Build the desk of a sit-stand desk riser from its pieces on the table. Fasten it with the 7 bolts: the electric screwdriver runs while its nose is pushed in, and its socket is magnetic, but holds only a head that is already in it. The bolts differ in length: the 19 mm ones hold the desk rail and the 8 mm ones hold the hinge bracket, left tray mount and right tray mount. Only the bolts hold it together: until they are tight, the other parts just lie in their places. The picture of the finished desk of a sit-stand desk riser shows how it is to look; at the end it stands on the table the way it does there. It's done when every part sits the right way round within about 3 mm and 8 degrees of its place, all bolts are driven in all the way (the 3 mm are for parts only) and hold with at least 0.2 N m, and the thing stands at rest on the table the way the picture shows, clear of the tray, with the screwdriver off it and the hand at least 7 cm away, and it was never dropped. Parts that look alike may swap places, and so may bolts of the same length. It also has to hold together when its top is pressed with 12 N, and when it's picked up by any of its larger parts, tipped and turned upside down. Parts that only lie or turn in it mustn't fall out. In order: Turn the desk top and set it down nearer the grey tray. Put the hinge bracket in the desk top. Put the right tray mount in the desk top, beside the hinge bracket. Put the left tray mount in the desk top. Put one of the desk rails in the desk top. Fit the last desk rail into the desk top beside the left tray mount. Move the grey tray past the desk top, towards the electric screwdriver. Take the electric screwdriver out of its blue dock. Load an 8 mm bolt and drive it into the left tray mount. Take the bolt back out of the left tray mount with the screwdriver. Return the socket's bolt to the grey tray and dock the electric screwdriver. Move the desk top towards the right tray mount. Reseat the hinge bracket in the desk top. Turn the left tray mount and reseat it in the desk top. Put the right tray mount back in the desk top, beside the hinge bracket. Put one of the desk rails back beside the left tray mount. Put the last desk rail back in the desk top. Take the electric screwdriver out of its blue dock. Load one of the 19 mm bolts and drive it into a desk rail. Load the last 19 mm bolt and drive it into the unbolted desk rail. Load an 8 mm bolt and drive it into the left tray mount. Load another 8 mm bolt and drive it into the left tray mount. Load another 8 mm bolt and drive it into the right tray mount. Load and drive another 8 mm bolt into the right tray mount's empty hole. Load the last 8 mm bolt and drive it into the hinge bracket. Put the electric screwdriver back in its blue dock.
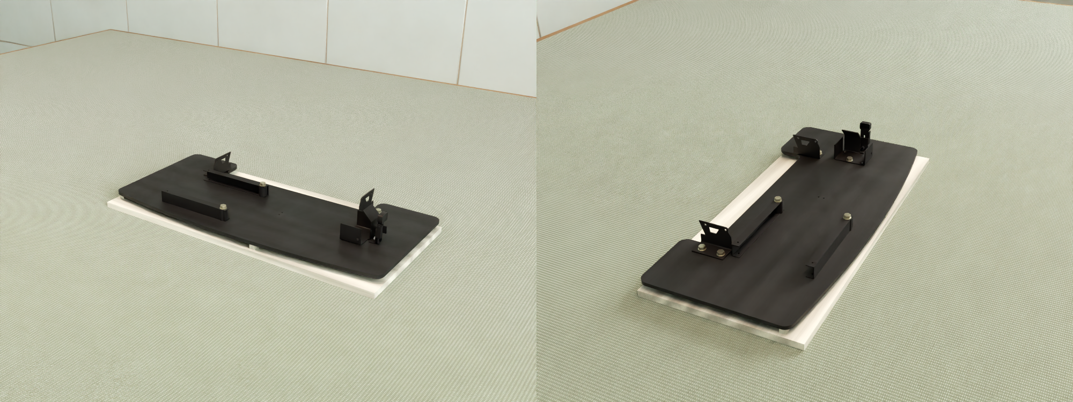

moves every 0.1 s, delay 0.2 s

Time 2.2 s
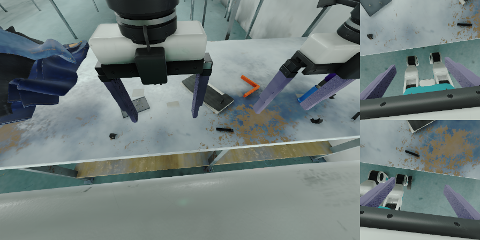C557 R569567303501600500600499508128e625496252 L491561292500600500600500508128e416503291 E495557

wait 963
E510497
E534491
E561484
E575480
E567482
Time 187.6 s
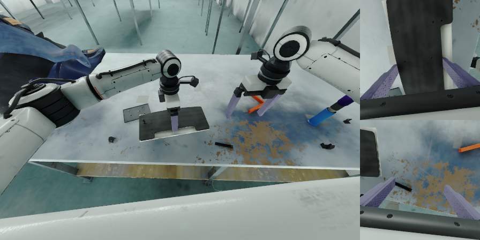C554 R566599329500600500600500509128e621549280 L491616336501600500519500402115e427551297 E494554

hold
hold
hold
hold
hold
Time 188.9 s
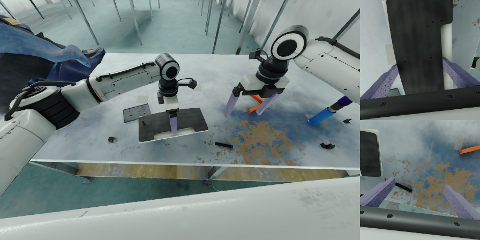C554 R565599330500600500600500509128e620549281 L490619335500600499520499402115e426552297 E494554

L498521500
L498516500
L499510500
L500505500
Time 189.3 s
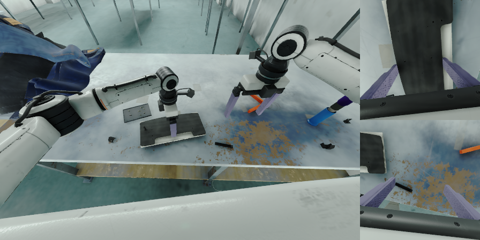C554 R565599330500600500600500509128e620549281 L489628335500600499521499402115e426558295 E494554

hold
hold
hold
hold
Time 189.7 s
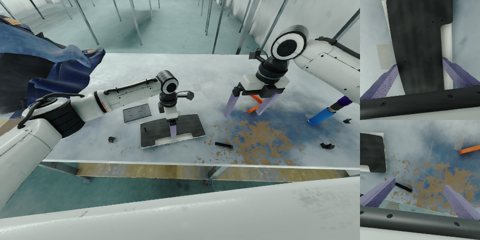C554 R565599330500600500600500509128e620549281 L489631335500600500521500402115e426559295 E494554

hold
hold
hold
L501501499500500500514
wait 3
L499499501
L499491500
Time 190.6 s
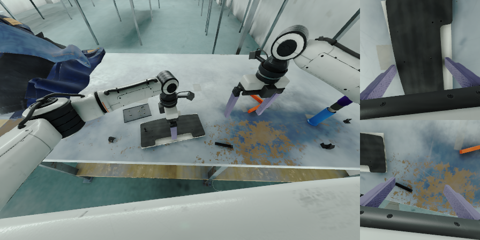C554 R565599330500600500600500509128e620549281 L489632335500600500521500402128e426559295 E494554

L500480500
L501469500
L501462500
L500467500e499481504
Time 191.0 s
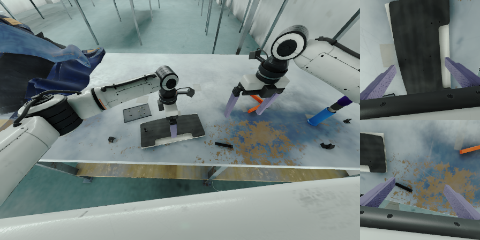C554 R565599330500600500600500509128e620549281 L489627335500600500521500402128e426557295 E494554

L500478500
L500489500
hold
L500500500
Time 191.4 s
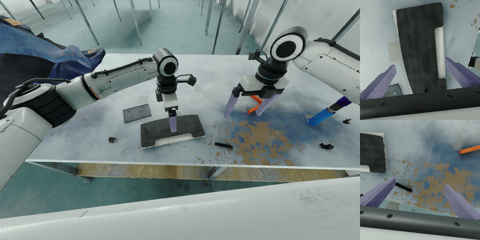C554 R565600330500600500600500509128e620549281 L489614335500600500521500402128e425551297 E494554

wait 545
R500500500500500500495
R506501499
R515503498500501500484
R527505495500502500500
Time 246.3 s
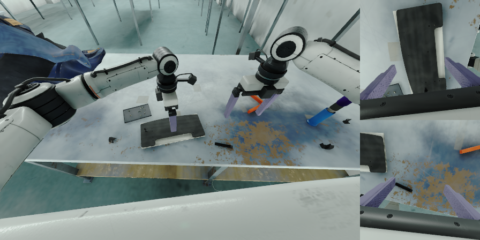C554 R565600330500600500600500509128e620549281 L489614335500600500521500402128e425551297 E494554

R538506492500502500479
R543507491500502500500
R544508491500503500488
R544508491500503500500
